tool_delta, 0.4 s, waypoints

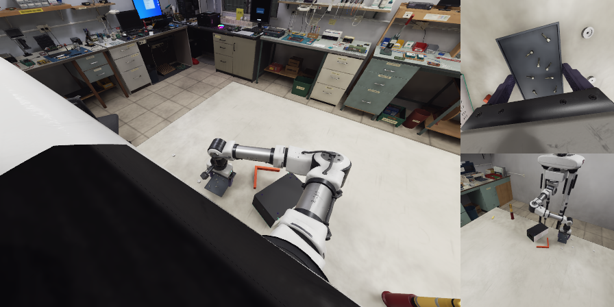R -46 668 397, 0 100 1, -87 0 49, 96. Base. Head 35 50. Camera 711, 0 77 64, 100 0 0

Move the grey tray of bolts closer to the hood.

R506495510500500495490 E499500
